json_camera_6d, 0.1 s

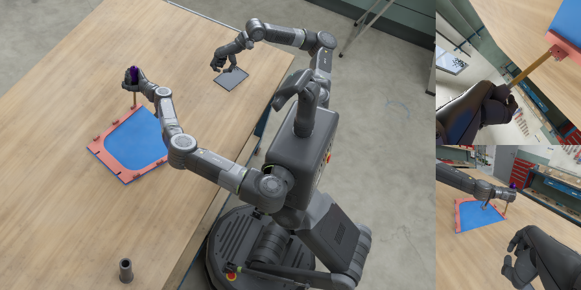R 14 -292 2005, -14 83 54, -99 -14 -4, 0, tips 17 36 106, 19 58 108, 7 44 74, -10 40 66, -21 39 60. L -393 -256 1962, -100 -9 3, -8 71 -70, 0, tips 36 -63 103, 20 -35 71, 5 -34 71, -9 -30 67, -21 -29 65. Base. Camera 1631, 12 -58 -80
{"right": {"position": [0.014, -0.292, 2.005], "rotation": [-0.042, 0.544, -0.838, -0.989, -0.143, -0.043], "gripper": 0.000, "thumb": [0.017, 0.036, 0.106], "index": [0.019, 0.058, 0.108], "middle": [0.007, 0.044, 0.074], "ring": [-0.010, 0.040, 0.066], "little": [-0.021, 0.039, 0.060]}, "left": {"position": [-0.393, -0.256, 1.962], "rotation": [-0.038, 0.704, 0.710, -0.083, 0.705, -0.704], "gripper": 0.000, "thumb": [0.036, -0.063, 0.103], "index": [0.020, -0.035, 0.071], "middle": [0.005, -0.034, 0.071], "ring": [-0.009, -0.030, 0.067], "little": [-0.021, -0.029, 0.065]}, "base": [0.000, 0.000, 0.000]}

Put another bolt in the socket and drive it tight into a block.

{"right": {"position": [0.014, -0.292, 2.006], "rotation": [-0.042, 0.544, -0.838, -0.989, -0.143, -0.043], "gripper": 0.001, "thumb": [0.017, 0.036, 0.106], "index": [0.018, 0.058, 0.108], "middle": [0.007, 0.044, 0.074], "ring": [-0.010, 0.040, 0.066], "little": [-0.021, 0.039, 0.059]}, "left": {"position": [-0.395, -0.252, 1.964], "rotation": [-0.056, 0.707, 0.705, -0.079, 0.701, -0.709], "gripper": 0.000, "thumb": [0.034, -0.065, 0.102], "index": [0.021, -0.044, 0.058], "middle": [0.005, -0.043, 0.058], "ring": [-0.010, -0.041, 0.053], "little": [-0.022, -0.039, 0.047]}, "base": [0.000, 0.000, 0.000]}
